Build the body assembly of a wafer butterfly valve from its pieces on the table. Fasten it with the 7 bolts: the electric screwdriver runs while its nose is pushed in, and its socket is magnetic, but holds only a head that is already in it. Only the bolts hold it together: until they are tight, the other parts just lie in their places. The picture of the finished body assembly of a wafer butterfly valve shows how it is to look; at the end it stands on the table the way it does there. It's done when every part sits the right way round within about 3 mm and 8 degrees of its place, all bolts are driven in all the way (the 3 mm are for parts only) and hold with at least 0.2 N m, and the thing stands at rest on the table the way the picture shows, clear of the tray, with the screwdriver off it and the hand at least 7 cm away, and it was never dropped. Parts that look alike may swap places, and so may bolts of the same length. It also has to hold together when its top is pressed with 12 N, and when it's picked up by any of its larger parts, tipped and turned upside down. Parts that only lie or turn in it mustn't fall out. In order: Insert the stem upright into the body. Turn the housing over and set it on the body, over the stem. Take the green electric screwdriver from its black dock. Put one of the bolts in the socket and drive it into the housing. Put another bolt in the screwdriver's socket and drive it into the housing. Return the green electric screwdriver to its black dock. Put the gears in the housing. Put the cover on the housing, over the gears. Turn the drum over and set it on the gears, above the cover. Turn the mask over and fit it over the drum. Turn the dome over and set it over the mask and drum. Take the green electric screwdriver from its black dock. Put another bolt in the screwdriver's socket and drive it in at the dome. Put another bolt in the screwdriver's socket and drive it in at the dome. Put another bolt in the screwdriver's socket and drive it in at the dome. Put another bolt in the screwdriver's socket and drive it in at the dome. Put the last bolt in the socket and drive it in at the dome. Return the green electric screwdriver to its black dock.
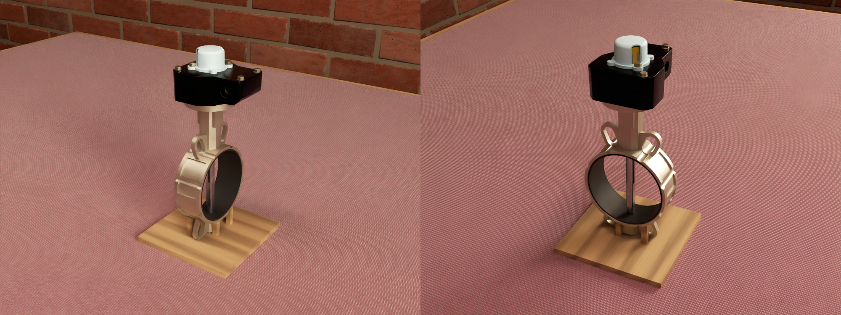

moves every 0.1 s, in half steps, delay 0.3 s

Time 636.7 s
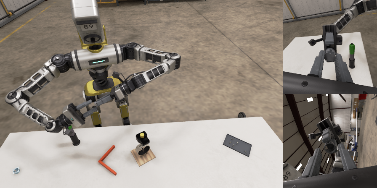C541 R437641393590467530536593492038e328648415 L444639395411534470485541590024e541625465

R480496493481518534500 L544536489506502468500
R486492495475520543500 L562548486511502457500
R491490494473520550500e468432524 L577556483513504448500
R491490494473520550500 L586562478514504442500
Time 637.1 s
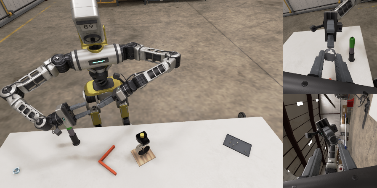C541 R432642391595483525522596483038e323643419 L448643394415544471490541591024e541623465

R488488494473520550500 L591564478515506439500
R485488494472518553500 L593564478516506438500
R484486492473514555500 L593560478516506438500
R482488493473514555500 L595560480516506441500e454474462
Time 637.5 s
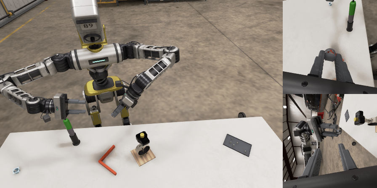C541 R430640390597522509483591462038e316629424 L465655390438576479508532595024e538614463

R482488493475512553500 L586556481515506446500
R481486491478510551500e529442481 L572550486514506455500
R482486493482508546500 L552546489509504466500
R485488496484508539500 L532542493506502478500
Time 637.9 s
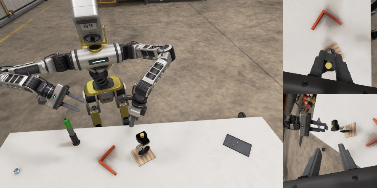C541 R426637388581558490445567450038e317619424 L485669385476597493522513597024e529608455

R490492497490504527500 L516534495503502488500
L506526498
L500516500
R500502500500500500500
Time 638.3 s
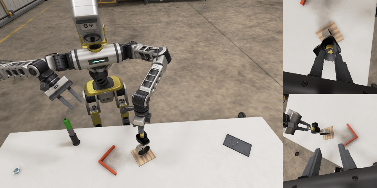C541 R422634387557578476425539447038e323607420 L495678383499600500526500596024e523608449

hold
hold
hold
hold
hold
